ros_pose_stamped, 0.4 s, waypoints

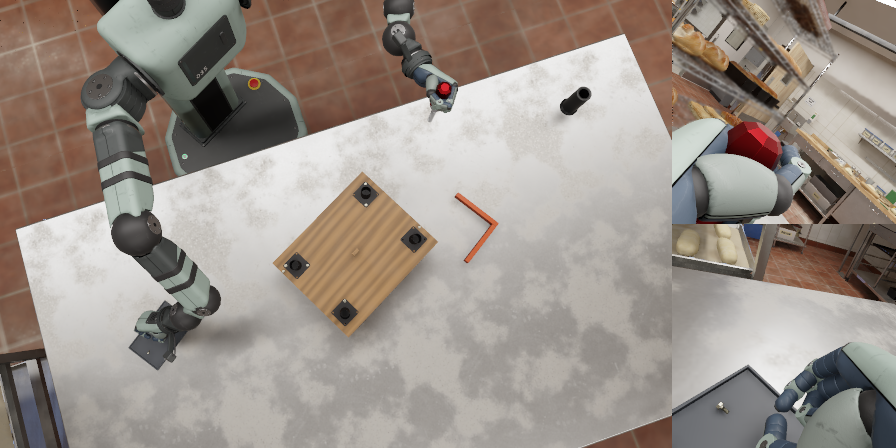R 410 -586 38, 19 -45 -87, -92 -38 -1, 0, tips 14 31 90, 15 48 92, 5 36 62, -8 34 55. L 604 194 373, 57 -82 9, -82 -57 -8, 0, tips 31 -55 85, 16 -29 60, 4 -28 60, -7 -25 56. Base. Camera 704 -225 1418, -10 11 -99, 75 66 0
right_pose: {position: {x: 0.4105, y: -0.5859, z: 0.0381}, orientation: {x: 0.804, y: -0.540, z: 0.211, w: 0.136}}
right_gripper: {position: 0.0000}
right_thumb: {thumb_x: 0.0143, thumb_y: 0.0311, thumb_z: 0.0899}
right_index: {index_x: 0.0153, index_y: 0.0485, index_z: 0.0918}
right_middle: {middle_x: 0.0054, middle_y: 0.0365, middle_z: 0.0622}
right_ring: {ring_x: -0.0080, ring_y: 0.0339, ring_z: 0.0552}
left_pose: {position: {x: 0.6041, y: 0.1940, z: 0.3726}, orientation: {x: 0.586, y: -0.338, z: 0.665, w: 0.316}}
left_gripper: {position: 0.0000}
left_thumb: {thumb_x: 0.0308, thumb_y: -0.0549, thumb_z: 0.0855}
left_index: {index_x: 0.0164, index_y: -0.0289, index_z: 0.0603}
left_middle: {middle_x: 0.0043, middle_y: -0.0278, middle_z: 0.0599}
left_ring: {ring_x: -0.0073, ring_y: -0.0251, ring_z: 0.0557}
base: {forward: 0.0000, left: 0.0000, turn_left: 0.000}

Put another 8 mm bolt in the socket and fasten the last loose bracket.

right_pose: {position: {x: 0.4077, y: -0.5925, z: 0.0342}, orientation: {x: 0.788, y: -0.562, z: 0.213, w: 0.134}}
right_index: {index_x: 0.0153, index_y: 0.0484, index_z: 0.0917}
right_middle: {middle_x: 0.0054, middle_y: 0.0368, middle_z: 0.0616}
right_ring: {ring_x: -0.0080, ring_y: 0.0338, ring_z: 0.0549}
left_pose: {position: {x: 0.6039, y: 0.1941, z: 0.3730}, orientation: {x: 0.586, y: -0.339, z: 0.665, w: 0.315}}
left_thumb: {thumb_x: 0.0292, thumb_y: -0.0591, thumb_z: 0.0831}
left_index: {index_x: 0.0184, index_y: -0.0379, index_z: 0.0463}
left_middle: {middle_x: 0.0040, middle_y: -0.0378, middle_z: 0.0489}
left_ring: {ring_x: -0.0075, ring_y: -0.0351, ring_z: 0.0437}
base: {forward: -0.0001, left: -0.0002, turn_left: 0.000}
